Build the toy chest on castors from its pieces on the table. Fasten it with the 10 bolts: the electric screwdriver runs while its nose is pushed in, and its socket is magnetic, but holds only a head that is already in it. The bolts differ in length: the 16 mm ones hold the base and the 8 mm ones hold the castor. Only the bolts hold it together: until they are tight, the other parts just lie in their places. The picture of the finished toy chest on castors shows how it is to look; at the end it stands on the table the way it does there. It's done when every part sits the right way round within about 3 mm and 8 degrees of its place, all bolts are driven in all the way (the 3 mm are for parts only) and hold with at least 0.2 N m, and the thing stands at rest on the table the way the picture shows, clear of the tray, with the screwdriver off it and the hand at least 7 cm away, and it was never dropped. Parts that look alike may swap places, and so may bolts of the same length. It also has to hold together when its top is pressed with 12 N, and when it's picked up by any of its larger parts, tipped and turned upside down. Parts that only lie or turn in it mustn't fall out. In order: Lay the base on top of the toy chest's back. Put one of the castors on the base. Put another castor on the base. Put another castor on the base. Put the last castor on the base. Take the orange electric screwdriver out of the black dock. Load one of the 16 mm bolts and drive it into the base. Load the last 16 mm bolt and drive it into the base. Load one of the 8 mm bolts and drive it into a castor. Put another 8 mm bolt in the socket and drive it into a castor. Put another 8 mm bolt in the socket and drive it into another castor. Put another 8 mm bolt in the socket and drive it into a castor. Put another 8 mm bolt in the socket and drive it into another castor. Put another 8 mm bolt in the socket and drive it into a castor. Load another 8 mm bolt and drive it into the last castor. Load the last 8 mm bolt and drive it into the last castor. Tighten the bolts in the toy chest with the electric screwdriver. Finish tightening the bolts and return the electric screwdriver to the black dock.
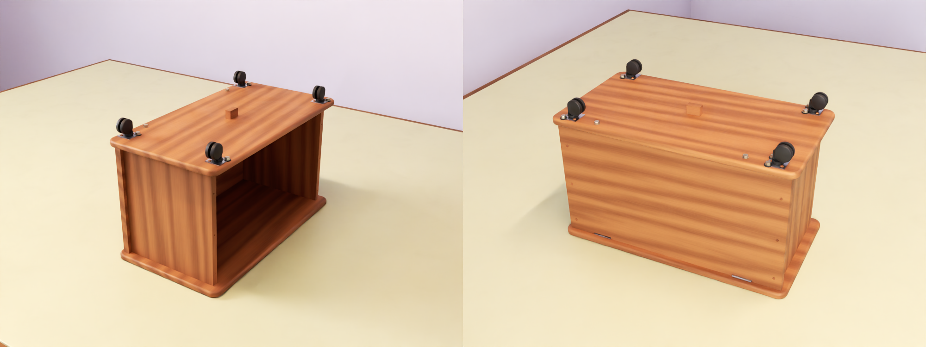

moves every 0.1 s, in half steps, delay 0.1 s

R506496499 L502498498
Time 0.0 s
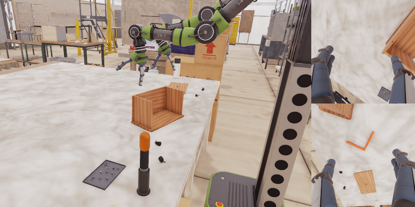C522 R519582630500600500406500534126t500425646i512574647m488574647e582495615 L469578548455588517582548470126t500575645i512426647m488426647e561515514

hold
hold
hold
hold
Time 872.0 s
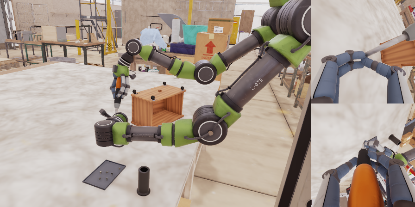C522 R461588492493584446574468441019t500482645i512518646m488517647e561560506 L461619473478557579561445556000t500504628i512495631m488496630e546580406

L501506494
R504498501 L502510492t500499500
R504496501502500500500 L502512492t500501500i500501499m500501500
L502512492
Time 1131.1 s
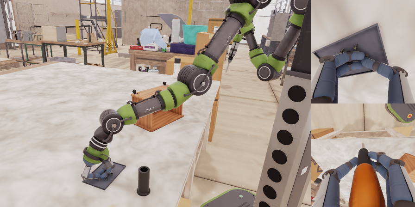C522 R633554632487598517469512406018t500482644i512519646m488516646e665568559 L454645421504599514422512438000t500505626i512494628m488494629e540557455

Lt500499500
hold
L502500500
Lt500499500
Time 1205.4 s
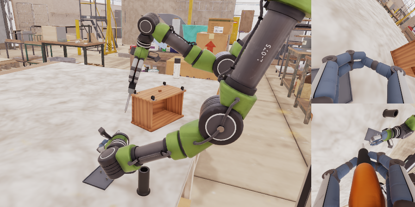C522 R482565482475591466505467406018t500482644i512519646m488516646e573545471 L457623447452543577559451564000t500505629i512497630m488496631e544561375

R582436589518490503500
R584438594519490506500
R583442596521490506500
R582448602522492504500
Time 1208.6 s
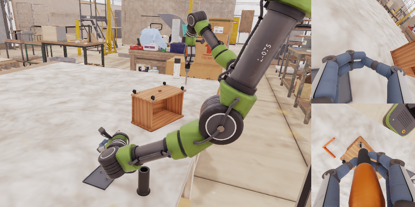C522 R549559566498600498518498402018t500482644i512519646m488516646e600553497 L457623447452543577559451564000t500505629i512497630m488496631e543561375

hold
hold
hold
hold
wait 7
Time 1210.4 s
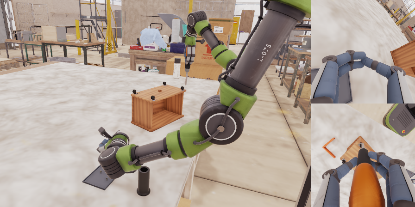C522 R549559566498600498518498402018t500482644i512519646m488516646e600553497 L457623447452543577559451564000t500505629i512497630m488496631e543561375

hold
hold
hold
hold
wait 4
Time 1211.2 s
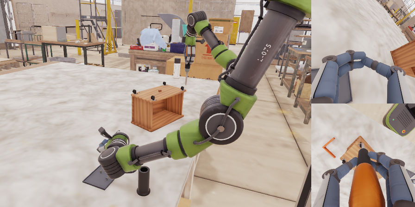C522 R549559566498600498518498402018t500482644i512519646m488516646e600553497 L457623447452543577559451564000t500505629i512497630m488496631e543561375

hold
hold
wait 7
R502496502
R500496508
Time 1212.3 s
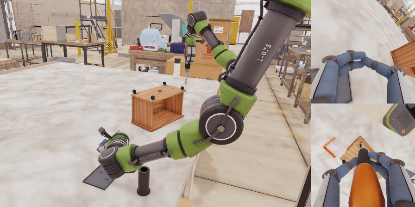C522 R549559566498600498518498402018t500482644i512519646m488516646e600553497 L457623447452543577559451564000t500505629i512497630m488496631e543561375

R502496513
R502496511
R503504507
R502514500
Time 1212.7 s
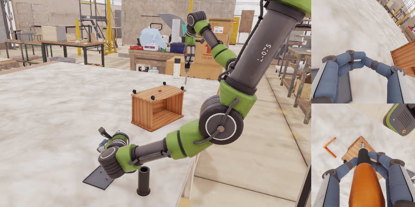C522 R549559568498600498518498402018t500482644i512519646m488516646e600552498 L457623447452543577559451564000t500505629i512497630m488496631e543561375

R500522498
R498524498
R498520498
R500516498
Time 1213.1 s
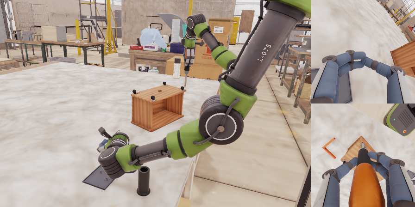C522 R549563568498600498518498402018t500482644i512519646m488516646e600553497 L457623447452543577559451564000t500505629i512497630m488496631e544561375

hold
hold
hold
hold
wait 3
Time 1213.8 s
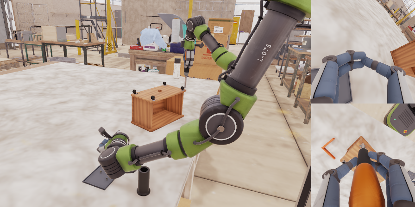C522 R549565568498600498518498402018t500482644i512519646m488516646e601554496 L457623447452543577559451564000t500505629i512497630m488496631e543561375

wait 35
R500500498
R500502498
R500502498
R502502498
R502504498
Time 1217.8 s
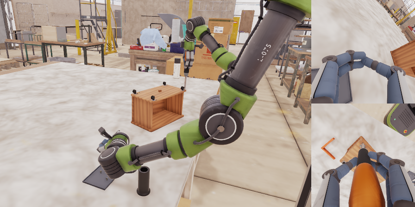C522 R549565568498600498518498402018t500482644i512519646m488516646e601554496 L457623447452543577559451564000t500505629i512497630m488496631e543561375

R502506498
hold
hold
hold
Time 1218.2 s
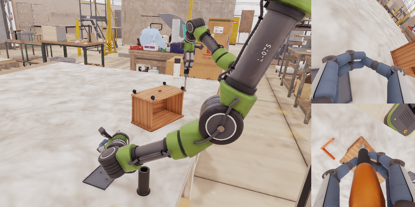C522 R549567568498600498518498402018t500482644i512519646m488516646e602554495 L457623447452543577559451564000t500505629i512497630m488496631e543561375

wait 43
R502500498
R502508498
R502516498
R502522498m500486495
R502524498
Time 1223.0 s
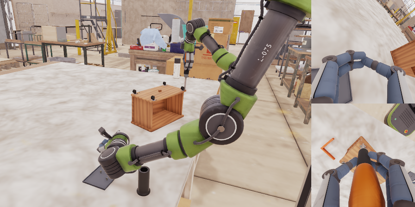C522 R549568568498600498518499402018t500483644i512519646m488516646e602554495 L457623447452543577559451564000t500505629i512497630m488496631e543561375

R502522498
R502524498t500519492i500481493
R502528498
Rt500520492i500483495m500484494
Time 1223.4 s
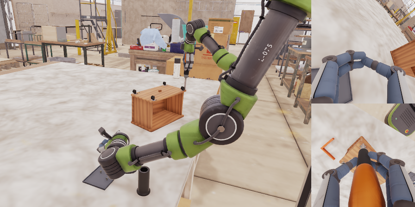C522 R549568568497600499518499402018t500483644i512519646m488516646e602555495 L457623446452542577559451564000t500505629i512497630m488496631e543561375

hold
hold
hold
hold
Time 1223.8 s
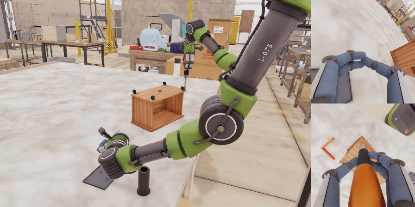C522 R548569568497600499518499402018t500483644i512519646m488516646e602555495 L457623446452542577559451564000t500505629i512497630m488496631e543561375

Ri500483494
hold
R504526499
hold
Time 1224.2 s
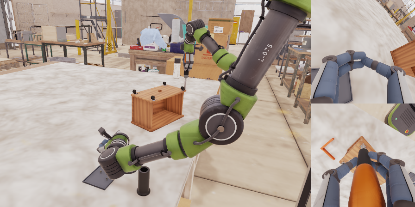C522 R548569568498600499518499402018t500483644i512519646m488516646e602555495 L457623446452542577559451564000t500505629i512497630m488496631e543561375

hold
R502526498
hold
hold
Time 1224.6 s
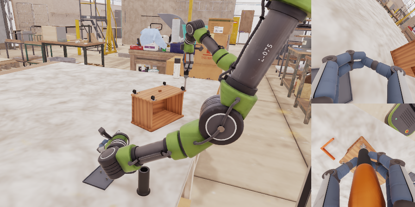C522 R548569568498600499518499402018t500483644i512519646m488516646e602555495 L457623446452542577559451564000t500505629i512497630m488496631e543561375

R504526499
hold
hold
hold
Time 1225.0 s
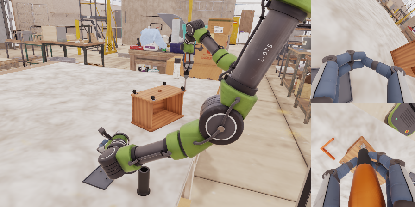C522 R548569568498600499518499402018t500483644i512519646m488516646e602555495 L457623446452542577559451564000t500505629i512497630m488496631e543561375

R504526499
hold
hold
hold
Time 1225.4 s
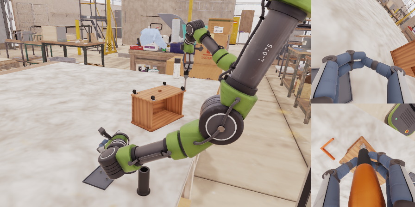C522 R548569568498600498518499402018t500483644i512519646m488516646e602555495 L457623446452542577559451564000t500505629i512497630m488496631e543561375

R504526499
hold
hold
R505526497
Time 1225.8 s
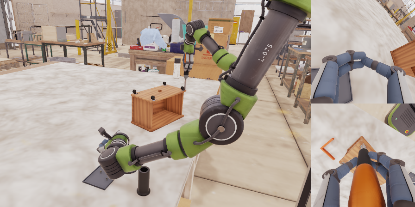C522 R548569568498600499519499402018t500483644i512519646m488516646e602555495 L457623446452542577559451564000t500505629i512497630m488496631e543561375

hold
hold
hold
hold
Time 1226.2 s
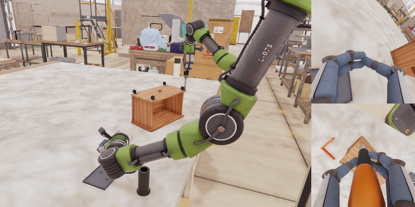C522 R548569568497600499518499402018t500483644i512520646m488516646e602555495 L457623446452542577559451564000t500505629i512497630m488496631e543561375

hold
hold
hold
hold
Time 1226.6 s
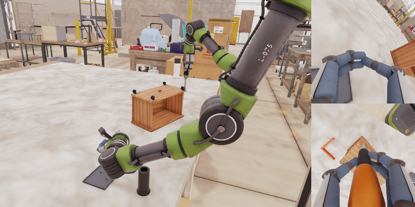C522 R548569568497600499518499402018t500483644i512520646m488516646e602555495 L457623446452542577559451564000t500505629i512497630m488496631e543561375

R502508498
R500458498
R498420500
R496408499t500520491
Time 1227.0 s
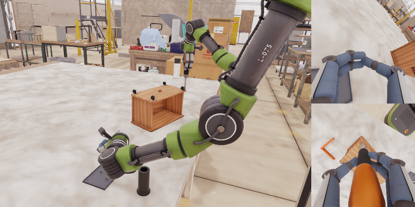C522 R548566568498600498518498402018t500483644i512520646m488516646e602554495 L457623447452543577559451564000t500505629i512497630m488496631e543561375

R496426497
hold
R501482496
hold
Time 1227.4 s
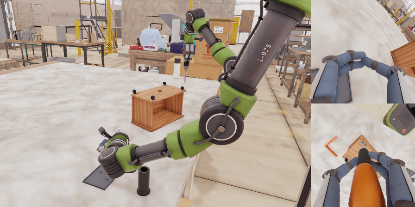C522 R547555568498600498518498402018t500483644i512520646m488516646e598551500 L457623447452543577559451564000t500505629i512497630m488496631e544561375

hold
hold
hold
hold
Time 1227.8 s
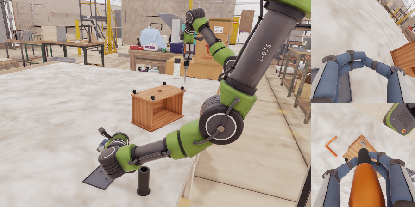C522 R547555569498600498518498402018t500483644i512520646m488516646e597551500 L457623447452543577559451564000t500505629i512497630m488496631e544561375

hold
hold
hold
hold
hold
hold
hold
hold
hold
hold
hold
hold
hold
hold
hold
hold
hold
hold
hold
hold
hold
hold
hold
hold
hold
hold
hold
hold
hold
hold
hold
hold
hold
hold
hold
hold
hold
hold
hold
hold
hold
hold
hold
hold
Rm500484493
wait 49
R502492498 L501498496498500498500
R502488498 L502500492491498494500
R498478491500498500500 L501504484480498486500i500499500m500500499
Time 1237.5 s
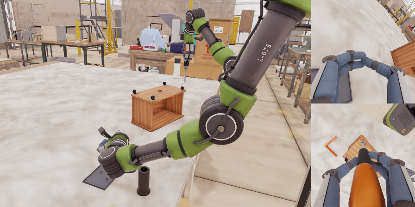C522 R547555569498600498518498402018t500483644i512520646m488516646e597551500 L457623447452543576559451564000t500505629i512497630m488496631e544561375

R483466472498498502500 L501508474464496475500t500503500i500497500m500498499
R464456446495496505500 L497512463450496464500t500505500i500495500m500495499
R442452421493494507500 L495516452437494455500t500511500i500489500m500490500
R427456404488494508500 L492518446428492449500t500506500i500494500m500495500
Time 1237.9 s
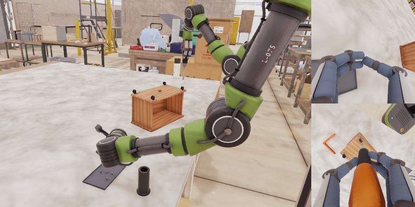C522 R543550563496600496520497402018t500483644i512520646m488516646e595550500 L457626442460566564551458575000t500508629i512493630m488493630e547562374

R418468396488494510500 L491522443425492447500t500510500i500489500m500490500
R416480396486494509500 L489526443423492446500t500505500i500495500m500495500
R418488396486492511500 L490532445425492447500t500506500i500493500m500493500
R421494395486492511500 L495532452432492452500
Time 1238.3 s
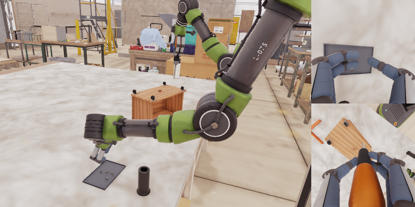C522 R529546546491599489524492403018t500483644i512520646m488516646e588548497 L455631432483595527538482591017t500518630i512483630m488484630e541560377

R421504391486492511500 L499536465453494468500
R422512389486492509500 L502536480475498483500i500499500
R423520385486492509500 L504530489
R424526387488494510500 L503518494
